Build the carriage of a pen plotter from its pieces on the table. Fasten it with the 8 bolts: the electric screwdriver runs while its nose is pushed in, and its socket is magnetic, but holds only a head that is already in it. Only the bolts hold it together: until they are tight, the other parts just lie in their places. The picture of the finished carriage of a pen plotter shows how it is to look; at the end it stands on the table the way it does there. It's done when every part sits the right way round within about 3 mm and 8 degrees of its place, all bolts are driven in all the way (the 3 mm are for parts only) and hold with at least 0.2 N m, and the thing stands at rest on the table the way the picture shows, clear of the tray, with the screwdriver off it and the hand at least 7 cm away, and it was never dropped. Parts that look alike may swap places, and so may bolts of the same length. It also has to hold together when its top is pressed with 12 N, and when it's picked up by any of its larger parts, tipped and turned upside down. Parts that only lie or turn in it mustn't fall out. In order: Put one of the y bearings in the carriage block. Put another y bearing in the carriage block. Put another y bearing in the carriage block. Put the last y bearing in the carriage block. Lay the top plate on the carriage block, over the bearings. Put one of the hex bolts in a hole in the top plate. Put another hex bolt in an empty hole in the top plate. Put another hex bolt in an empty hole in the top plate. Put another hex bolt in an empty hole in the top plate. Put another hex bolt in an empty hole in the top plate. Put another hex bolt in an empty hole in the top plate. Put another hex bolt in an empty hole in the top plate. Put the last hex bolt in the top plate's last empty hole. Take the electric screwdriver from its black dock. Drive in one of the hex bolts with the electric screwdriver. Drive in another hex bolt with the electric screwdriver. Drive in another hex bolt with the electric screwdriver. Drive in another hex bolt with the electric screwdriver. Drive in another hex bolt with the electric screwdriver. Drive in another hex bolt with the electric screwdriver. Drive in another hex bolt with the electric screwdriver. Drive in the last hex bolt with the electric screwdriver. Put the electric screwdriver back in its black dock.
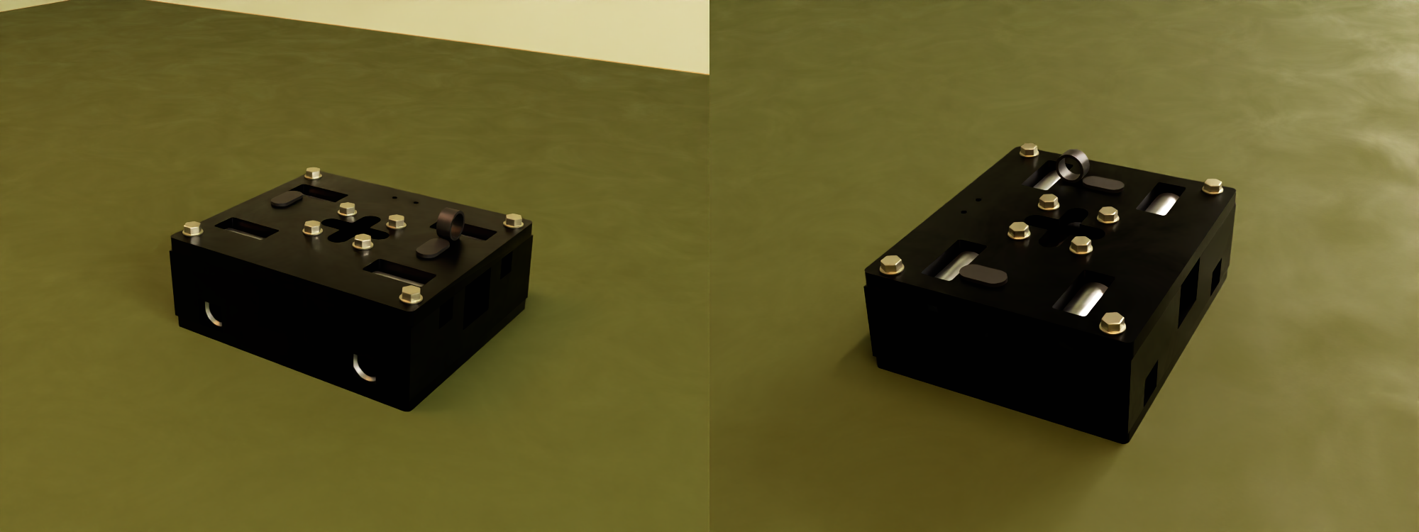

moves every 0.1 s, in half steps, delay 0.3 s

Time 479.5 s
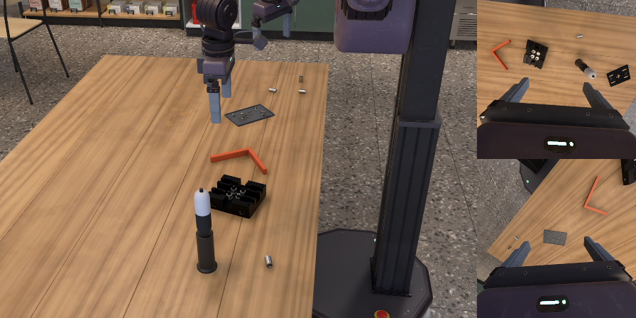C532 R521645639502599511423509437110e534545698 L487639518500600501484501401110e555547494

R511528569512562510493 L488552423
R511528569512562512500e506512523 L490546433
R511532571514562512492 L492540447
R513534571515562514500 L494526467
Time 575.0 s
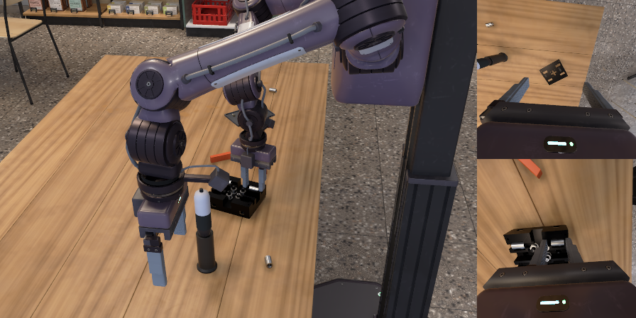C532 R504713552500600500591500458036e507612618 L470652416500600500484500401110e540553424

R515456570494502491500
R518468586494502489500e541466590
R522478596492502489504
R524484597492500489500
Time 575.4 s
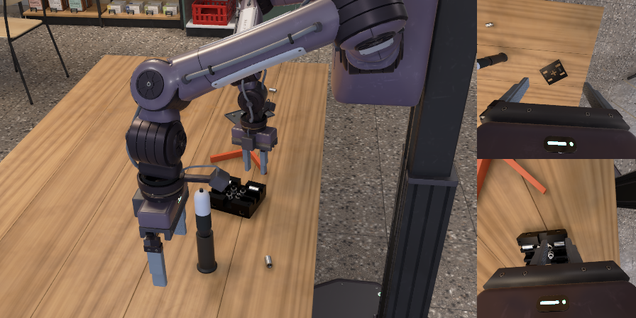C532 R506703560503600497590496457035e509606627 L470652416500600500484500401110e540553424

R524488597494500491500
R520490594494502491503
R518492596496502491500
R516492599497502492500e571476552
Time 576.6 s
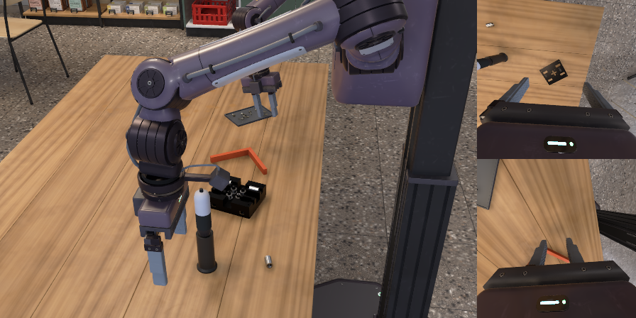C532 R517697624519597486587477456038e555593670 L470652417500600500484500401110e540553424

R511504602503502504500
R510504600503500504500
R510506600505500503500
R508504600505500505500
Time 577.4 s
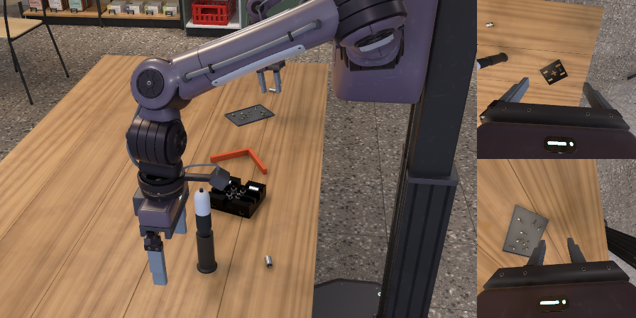C532 R521699669515598489587482454043e573592673 L470651417500600500484500401110e540552424

R510516598508500509495
R508516598506500509500
R506520597508500509500
R505522593508500509506
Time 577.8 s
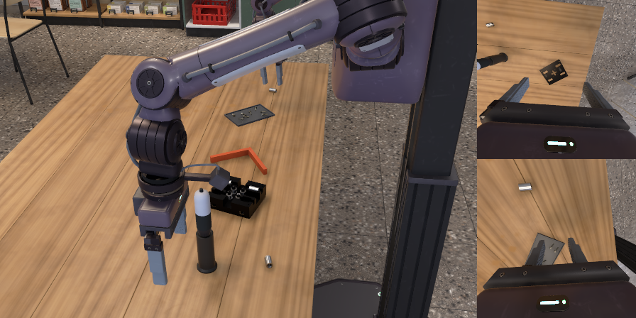C532 R523702691509599493588489453046e575592673 L470651417500600500484500401110e540552424

R502526579506500509500
R501530563505500507500
R502526542505500505500
R502518524
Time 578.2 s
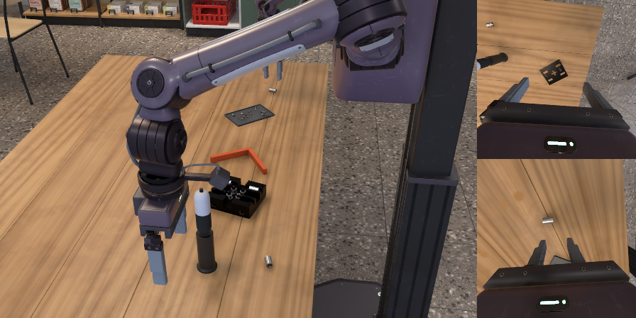C532 R524706713503600497588496453042e570595672 L470651417500600500484500401110e540552424

R502508510502500502500
hold
hold
hold
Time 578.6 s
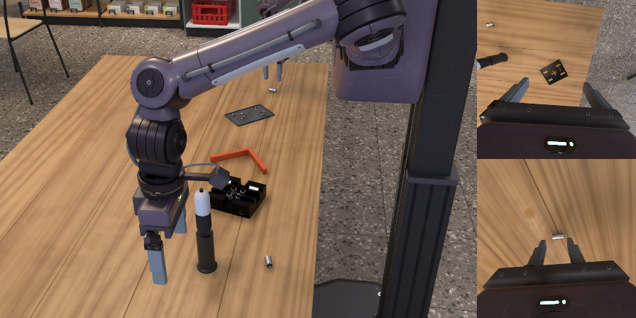C532 R524712721500600499588500453042e563599671 L470651417500600500484500401110e540552424

hold
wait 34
R502502498500500500503
R503514495500498500500
R504524491500498500495
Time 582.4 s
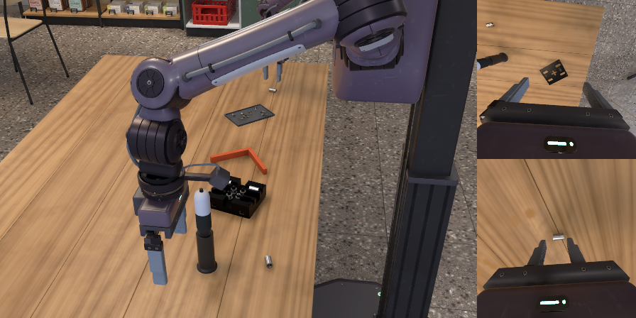C532 R524712721500600500588500453042e563600671 L470651417500600500484500401110e540552424

R502534491500498500500
R503534493500498502490
R503522495
R502510498
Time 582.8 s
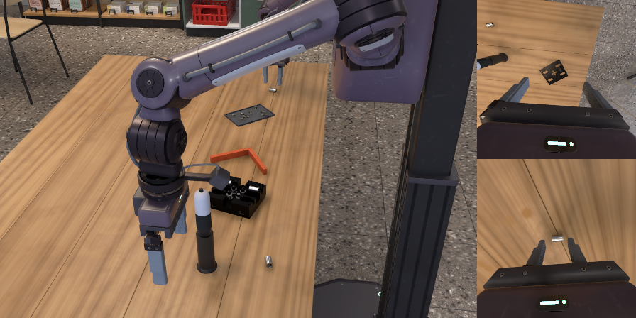C532 R525716720500600500589500454045e562601671 L470651417500600500484500401110e540552424

hold
hold
R502498500500500500466
hold
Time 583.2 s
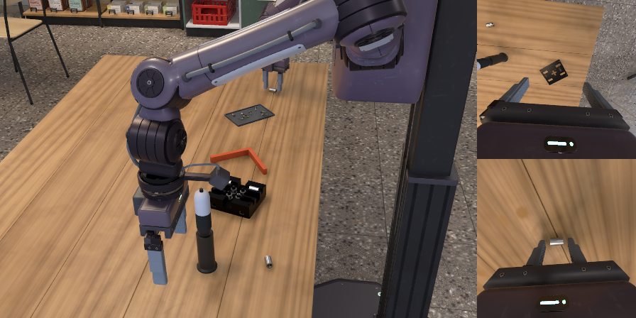C532 R524721720499600500589501454041e561604670 L470651417500600500484500401110e540552424

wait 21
R502496500
R502492498
R501482492
R496468480
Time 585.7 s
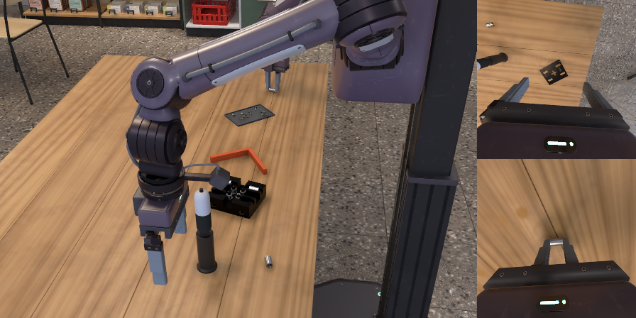C532 R524721720499600500589501454026e560605669 L470651417500600500484500401110e540552424

R491458461500500502500
R486456437
R483460420503498504500
R477466411
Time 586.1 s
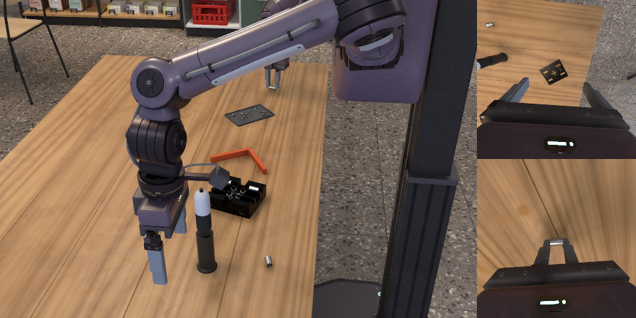C532 R524717718499600500589501454026e564601671 L470651417500600500484500401110e540552424

R475470409500500502500
R475476407498500502500
R476482405500500502500
R476484403500498502500
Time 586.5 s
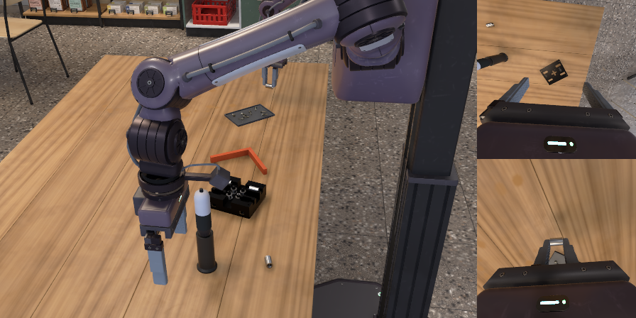C532 R520708702497600502589503455026e576594673 L470651417500600500484500401110e540552424

R477484400500498502500
R475486401501500504500
R478490402
R478490402
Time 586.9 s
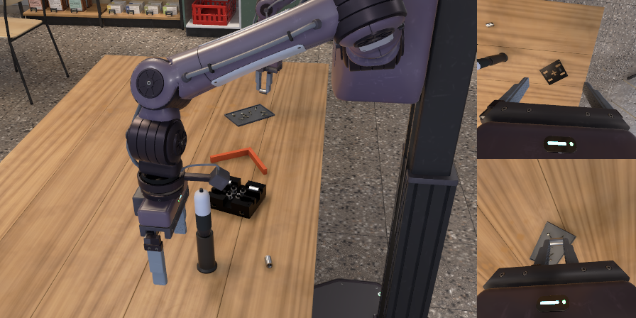C532 R514704681496600502589505456026e579593673 L470651417500600500484500401110e540552424

R476490403500498502500e457504498
R478490402
R478490402500500502500
R478492402501500504500e437512491
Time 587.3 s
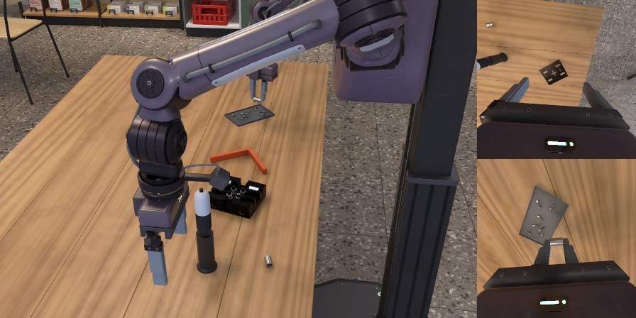C532 R508701659494600503589507455026e575594673 L470651417500600500484500401110e540552424

R475492401
R473492401500498502500
R475494401
R476496403500500502500
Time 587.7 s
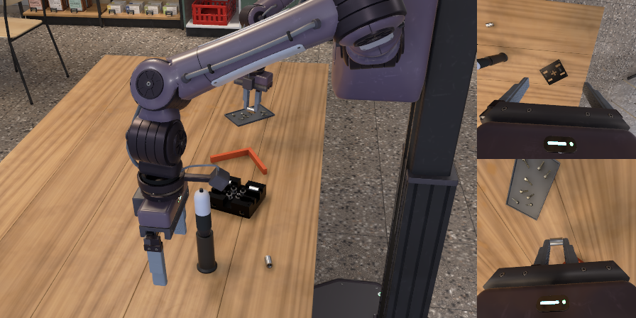C532 R503700637492600504589509456026e563596671 L470652417500600500484500401110e540552424

R476496403501500504500
R476498403e413516447
R478500402500500502500
R478500404500500502500
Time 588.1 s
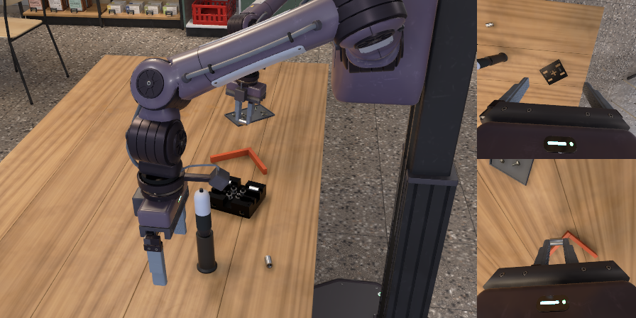C532 R497699615491599505589510457026e545599665 L470652417500600500484500401110e540553424

R478502404500498502500
R476504403501498504500e423502415
R476506403e428494406
R476506403501500504500
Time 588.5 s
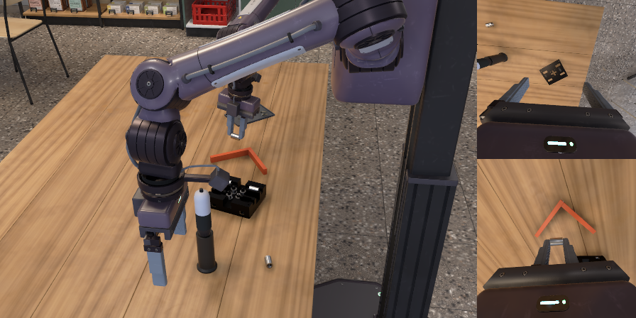C532 R491699593489599505589512457026e527604653 L470652416500600500484500401110e540553424

R478512404e447500400
R479518410501498504500
R477520419e470508406
R485524432500500502500
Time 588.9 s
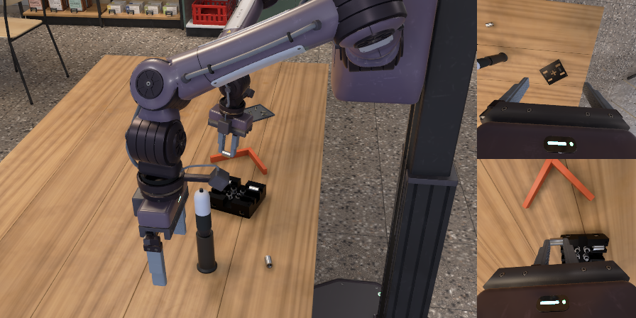C532 R485700571487599506589514457026e512605633 L470652416500600500484500401110e540552424

R490522447501500504500
R494518469
R497510486
R500504498
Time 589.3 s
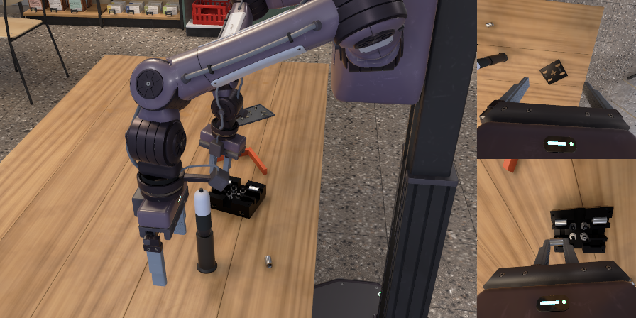C532 R481705552485599507589516458026e505606613 L470652416500600500484500401110e540552424

hold
hold
hold
hold
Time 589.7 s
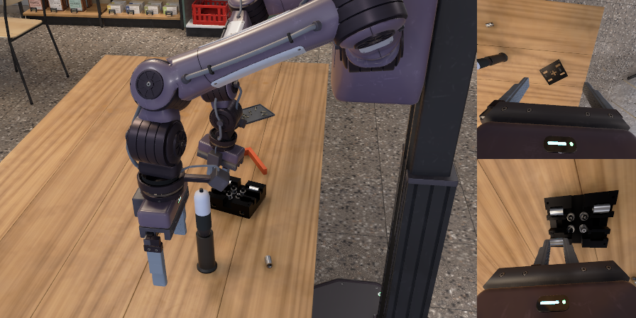C532 R479708547484598507589517458026e505608608 L470652417500600500484500401110e540552424

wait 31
R502500502
R505504503
R505508505
R503510504
R502510502
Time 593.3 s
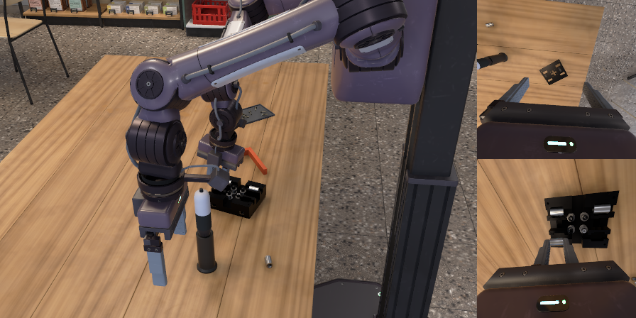C532 R479708548484598507589517458026e505608608 L470652416500600500484500401110e540552424

R502508502
R502506502
R504504499
hold
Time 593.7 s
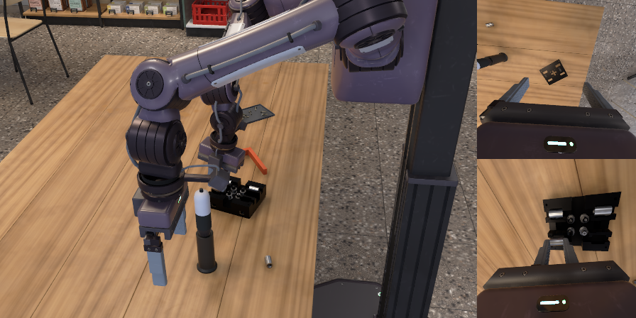C532 R480711548484598507589517458026e505610608 L470652417500600500484500401110e540552424

R506498501
R506498501
R506498499499500496500
R506498499497500492500
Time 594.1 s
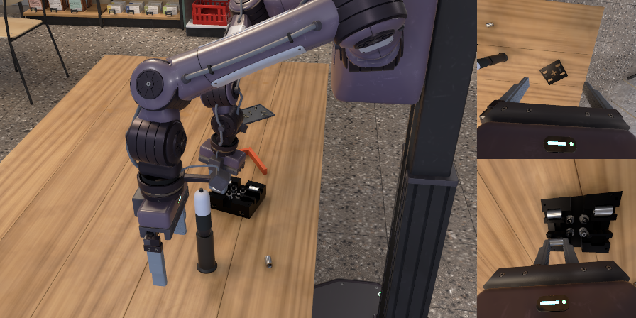C532 R480712548484598507589517458026e505610608 L470652416500600500484500401110e540552424

R506500499494500487500
R506500501493500483500
R506500501493500485500
R504502499494500487500
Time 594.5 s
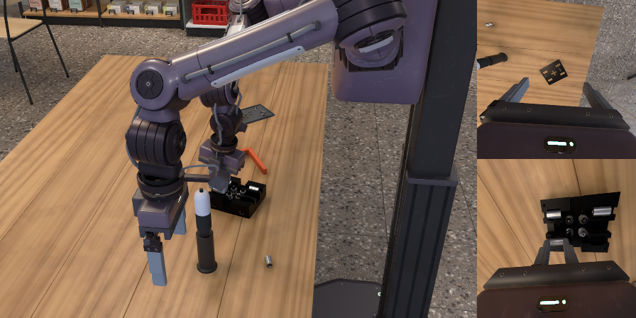C532 R480712548486599506590515458026e505611608 L470652417500600500484500401110e540552424

R504504499494500491500
R504504501497500494500
R502504502
R501504504
